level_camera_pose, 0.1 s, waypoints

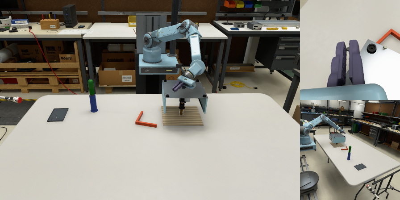R 141 557 1124, -70 41 -58, -63 0 77, 6. Base. Camera 811, 0 49 87, 100 -1 0
R535639531430541442437500577006 B500500500

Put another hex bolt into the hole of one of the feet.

R535639531430542442436500577000 B501558500
